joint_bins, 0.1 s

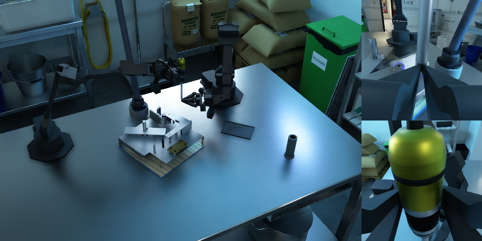R joints 70 23 65 48 35 127, 196 163 325, -12 93 -34, 99 13 0, 34. L joints 28 4 139 87 83 37, 201 164 157, -44 -89 -13, -90 44 0, 3. Camera 1635 -504 1308, -71 32 -63, 42 91 -1

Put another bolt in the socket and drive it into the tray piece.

128 128 128 128 128 128 113 128 127 128 128 128 129 8
